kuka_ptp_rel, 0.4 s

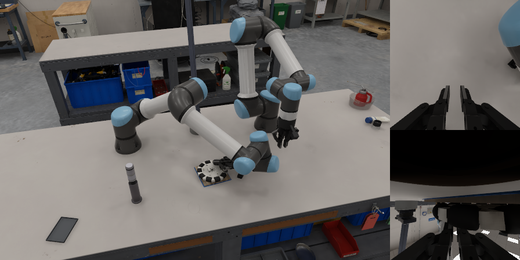R joints 44 60 53 42 96 -2, 369 27 48, -61 -73 -32, 77 -64 0, 6. L joints -7 -13 132 118 90 -7, 421 331 149, 0 -1 -100, 0 -100 1, 20. Camera 1388 -263 958, -82 14 -56, 20 98 -4

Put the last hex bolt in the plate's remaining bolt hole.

R: PTP_REL {A1 0.00, A2 0.12, A3 0.01, A4 0.13, A5 0.00, A6 0.00}
R: GRIP(20.0)
